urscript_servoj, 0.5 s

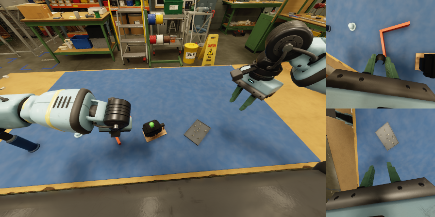R joints 112 62 -74 116 -84 104 -56, 434 -308 1041, 0 0 -100, 94 35 0, 36. L joints 111 34 -103 122 -114 102 95, 431 196 898, 24 39 -89, 15 -92 -37, 27. Torso joints 436. Base. Head -4 50. Camera 175 -5 1342, 64 -5 -77, -7 -100 0
servoj([1.9579, 1.0830, -1.2957, 2.0222, -1.4668, 1.8075, -0.9795]) # right
rq_move(171) # right
servoj([1.9288, 0.5931, -1.8026, 2.1221, -1.9980, 1.7766, 1.6576]) # left
rq_move(192) # left
set_torso([0.436])
set_base([0.000, 0.000, 0.0000])
set_head([-0.0713, 0.8713])

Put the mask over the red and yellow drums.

servoj([1.9678, 1.0853, -1.3134, 2.0230, -1.4650, 1.7981, -0.9804]) # right
servoj([2.0592, 0.1840, -2.0013, 2.0601, -2.2224, 1.7700, 2.2455]) # left
rq_move(255) # left
set_torso([0.437])
